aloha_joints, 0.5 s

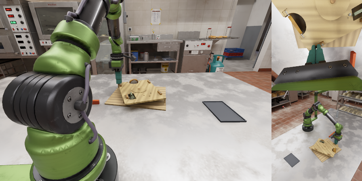R joints 18 44 20 81 -35 67 -98, 500 -46 58, 0 0 -100, -100 9 0, 5. Camera -174 -122 314, 90 -2 -43, -3 -100 -1
[0.312, 0.767, 0.341, 1.422, -0.604, 1.175, -1.706, 0.06]

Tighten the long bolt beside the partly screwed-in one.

[0.206, 0.765, 0.177, 1.390, -0.470, 1.176, -1.026, 0.07]
